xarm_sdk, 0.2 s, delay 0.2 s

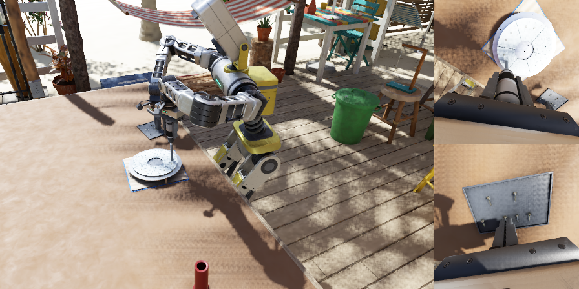R 356 -209 15, 1 0 -100, 41 -91 0, 2. L 341 117 176, 0 0 -100, 62 -79 0, 33. Base. Camera 498 1232 873, -25 -79 -55, -96 28 4
right.set_servo_cartesian([356.5, -209.4, 15.0, 179.8, -0.3, 24.2])
right.set_gripper_position(12)
left.set_servo_cartesian([340.8, 117.1, 176.0, -179.8, 0.0, 38.2])
left.set_gripper_position(256)
base.move(0.0, 0.0, 0.0)

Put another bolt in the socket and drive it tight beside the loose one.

right.set_servo_cartesian([356.1, -209.6, 14.0, 179.9, -0.2, 24.3])
right.set_gripper_position(2)
left.set_servo_cartesian([340.6, 117.1, 177.7, -179.8, 0.1, 38.1])
left.set_gripper_position(179)
base.move(-0.1, 0.0, 0.0)
